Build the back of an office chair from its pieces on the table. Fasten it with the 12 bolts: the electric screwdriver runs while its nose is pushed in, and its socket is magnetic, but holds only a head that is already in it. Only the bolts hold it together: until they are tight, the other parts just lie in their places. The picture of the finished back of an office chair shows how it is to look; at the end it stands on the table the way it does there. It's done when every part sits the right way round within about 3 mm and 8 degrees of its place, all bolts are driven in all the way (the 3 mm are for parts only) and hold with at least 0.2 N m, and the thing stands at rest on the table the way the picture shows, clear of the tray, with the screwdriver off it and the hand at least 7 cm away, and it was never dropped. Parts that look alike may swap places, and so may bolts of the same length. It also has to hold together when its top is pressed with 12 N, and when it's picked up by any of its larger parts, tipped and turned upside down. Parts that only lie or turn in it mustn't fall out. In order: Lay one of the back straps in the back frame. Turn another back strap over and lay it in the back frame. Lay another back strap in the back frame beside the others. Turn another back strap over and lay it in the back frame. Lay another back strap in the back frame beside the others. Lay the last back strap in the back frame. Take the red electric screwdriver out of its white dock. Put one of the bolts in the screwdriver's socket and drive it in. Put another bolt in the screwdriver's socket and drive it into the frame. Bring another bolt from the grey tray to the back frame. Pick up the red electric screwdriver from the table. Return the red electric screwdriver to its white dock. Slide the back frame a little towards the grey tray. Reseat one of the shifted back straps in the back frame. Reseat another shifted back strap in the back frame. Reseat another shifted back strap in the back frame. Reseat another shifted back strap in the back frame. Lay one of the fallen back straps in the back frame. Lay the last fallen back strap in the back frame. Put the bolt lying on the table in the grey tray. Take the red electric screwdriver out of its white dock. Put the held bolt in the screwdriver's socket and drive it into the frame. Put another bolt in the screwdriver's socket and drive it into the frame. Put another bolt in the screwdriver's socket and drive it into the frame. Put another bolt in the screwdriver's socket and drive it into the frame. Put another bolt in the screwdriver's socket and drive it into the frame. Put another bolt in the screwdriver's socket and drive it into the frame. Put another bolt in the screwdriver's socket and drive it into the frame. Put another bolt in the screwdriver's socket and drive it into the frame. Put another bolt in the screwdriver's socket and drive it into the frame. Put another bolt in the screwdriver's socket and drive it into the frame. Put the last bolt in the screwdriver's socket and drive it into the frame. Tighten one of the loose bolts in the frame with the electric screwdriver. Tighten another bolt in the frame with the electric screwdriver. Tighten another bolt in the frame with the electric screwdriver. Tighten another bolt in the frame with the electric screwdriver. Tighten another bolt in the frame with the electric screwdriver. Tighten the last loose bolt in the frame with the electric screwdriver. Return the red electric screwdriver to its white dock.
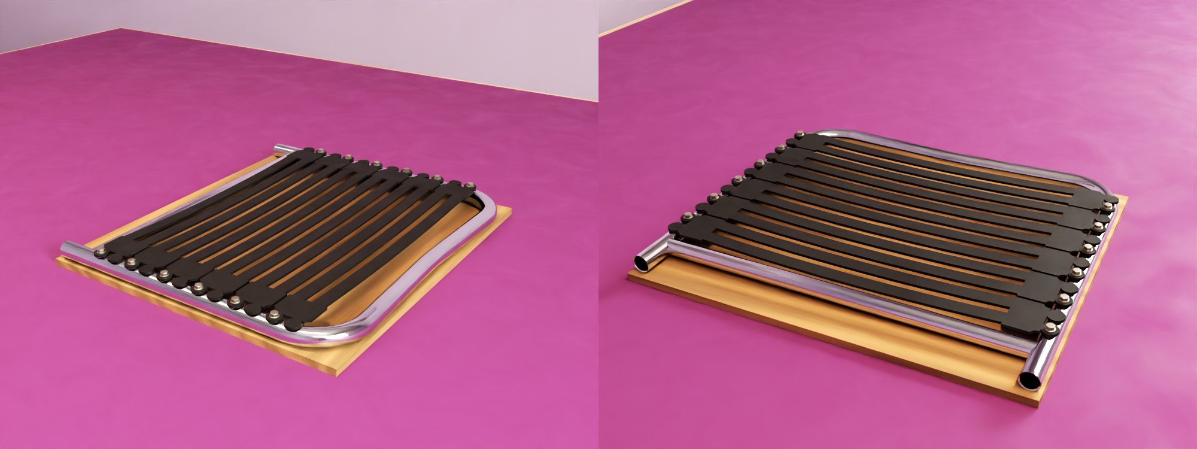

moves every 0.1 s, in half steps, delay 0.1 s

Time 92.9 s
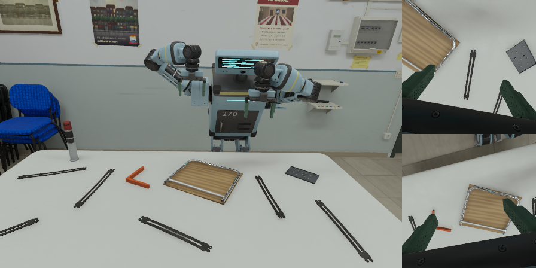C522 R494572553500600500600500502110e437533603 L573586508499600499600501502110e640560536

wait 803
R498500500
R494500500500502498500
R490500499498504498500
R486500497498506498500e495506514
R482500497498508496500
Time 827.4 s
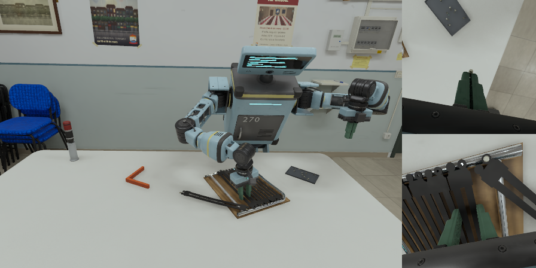C522 R555660455512599505410513458026e489602502 L667599482499600499600501502002e723573528

hold
hold
hold
R500506504
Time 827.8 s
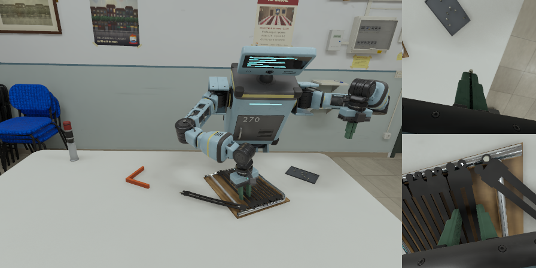C522 R555660455512599505410513458026e489602502 L667599482499600499600501502002e723573528

R502504504
hold
hold
hold
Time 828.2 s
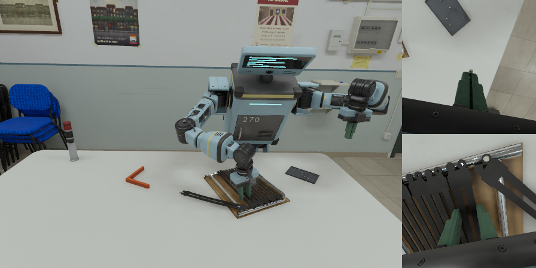C522 R555660455511599505410512458026e489602502 L667599482499600499600501502002e723573528

hold
hold
R502504506
hold
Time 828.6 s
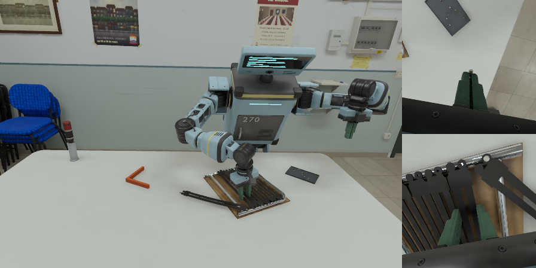C522 R555660455511599505410512458026e489602502 L667599482499600499600501502002e723573528

R502502506
hold
hold
hold
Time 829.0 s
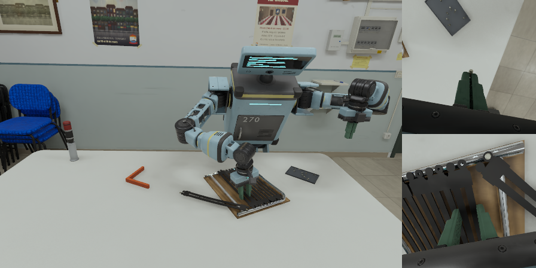C522 R555660456511599505410513458026e489602502 L667599482499600499600501502002e723573528

hold
R502502502500500500514
R502502502500500500507
hold
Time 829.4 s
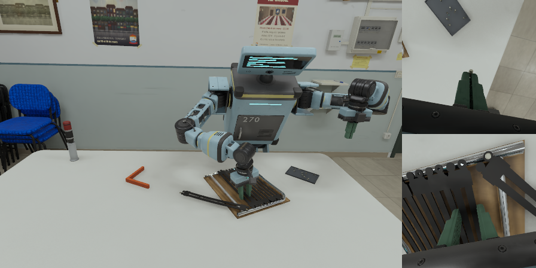C522 R555660456511599505410512458035e489602502 L667599482499600499600501502002e723573528

hold
hold
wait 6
R500498500
R500494500
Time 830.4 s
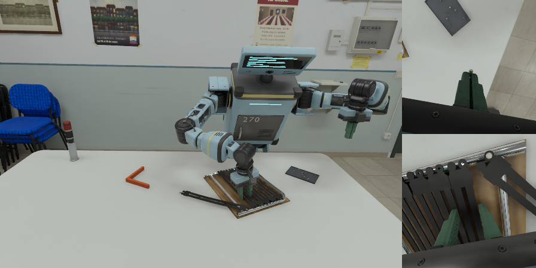C522 R555660456511599505410513458033e489602502 L667599482499600499600501502002e723573528

R496486500500498500500
R488476501500496500500
R474468502498490500507
R454462506496484502500
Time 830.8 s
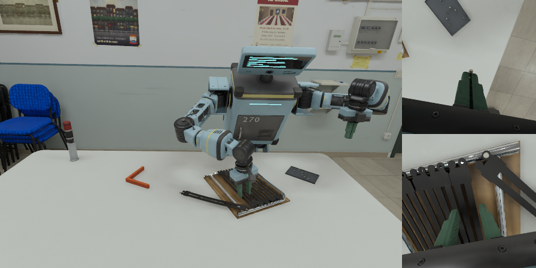C522 R553656456511599505411513456033e488601502 L667599482499600499600501502002e723573528

R437462509494478502500
R425468510494472502500
R415476511496468502500
R410486509496468502500
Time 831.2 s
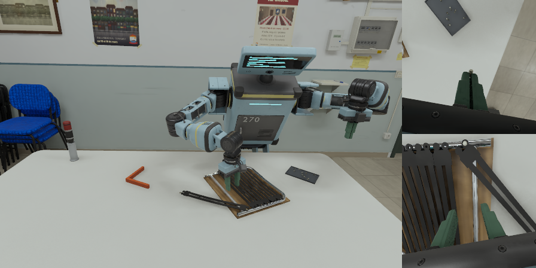C522 R539648458509600503421509440040e478596507 L667599482499600499600501502002e723573528

R406492509494468502500
R406492507494468502500
R408490505496468502500
R408488507496468502500
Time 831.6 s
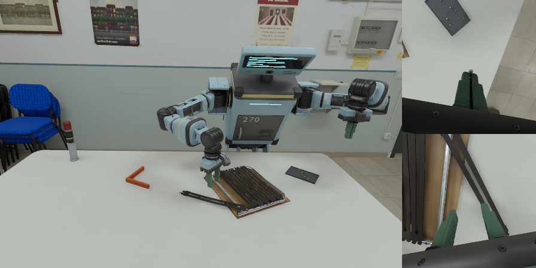C522 R518646459507600500438505422040e466593518 L667599482499600499600501502002e723573528

R410490507496472504500
R420496506496476504500
R436498507496480502500
R456496507498486502500e484486523
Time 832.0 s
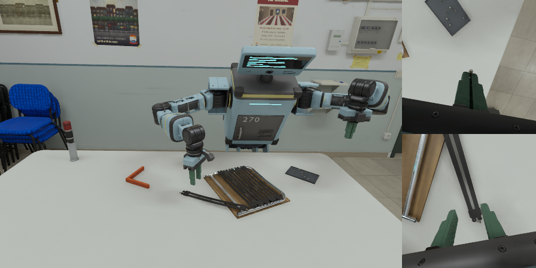C522 R500644461505600499455501411040e458590528 L667599482499600499600501502002e723573528

R474496506500492502500
hold
hold
R500500500500500500500
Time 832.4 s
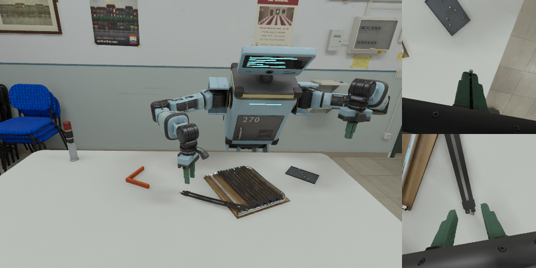C522 R495644462505600498460500408040e456588531 L667599482499600499600501502002e723573528

hold
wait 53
R500500500500500500503
R502506500
R504514502502500500495
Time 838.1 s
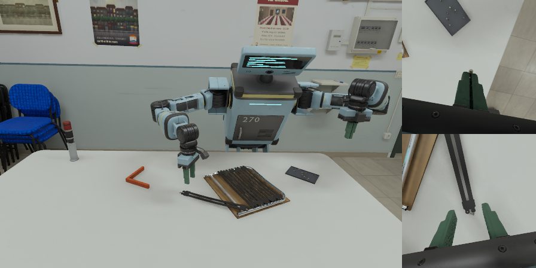C522 R495644462505600498460500408043e456588531 L667599482499600499600501502002e723573528

R506528502502500498500
R508538499504500498500
R510546497506500498500
R512552497506502498500
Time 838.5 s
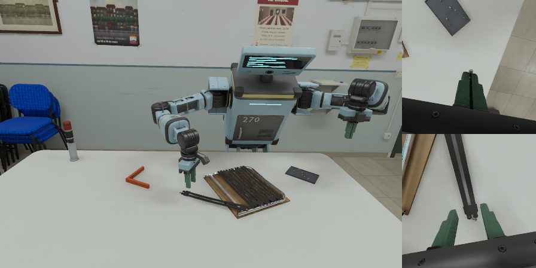C522 R497651462506600501460503408038e457590530 L667599482499600499600501502002e723573528

R510552497504502498500
R508548499502500498500
R506536500502500498500
R502524500
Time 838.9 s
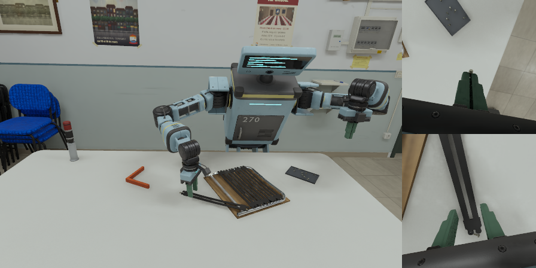C522 R499661462508600504459507409038e459595528 L667599482499600499600501502002e723573528

R502512500
R500506500
hold
hold
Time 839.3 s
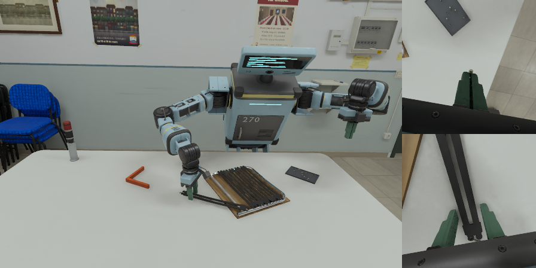C522 R499664461508600504459507409038e460596527 L667599482499600499600501502002e723573528

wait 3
R500500500500500500497
hold
R500500500500500500497
hold
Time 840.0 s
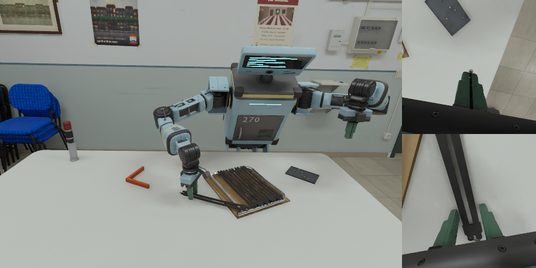C522 R499664461508600504459507409035e460596527 L667599482499600499600501502002e723573528

R500500500500500500497
hold
R500500500500500500497
hold
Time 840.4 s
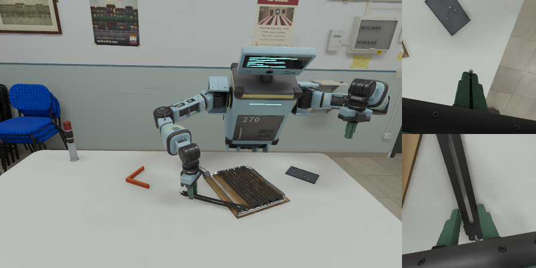C522 R499664461508600504459507409029e460596527 L667599482499600499600501502002e723573528

R500500500500500500497
hold
hold
hold
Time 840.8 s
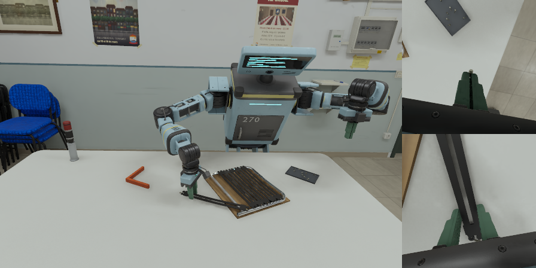C522 R499664461508600504459507409028e460596527 L667599482499600499600501502002e723573528

hold
hold
hold
hold
